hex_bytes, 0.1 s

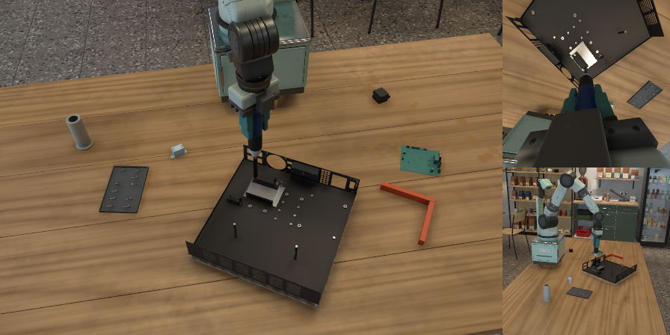R -7 664 673, -1 100 1, -78 0 -62, 32. Camera 892, -2 76 64, 100 2 0

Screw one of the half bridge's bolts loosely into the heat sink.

7FB7F87FF7F67FE5AAFFC
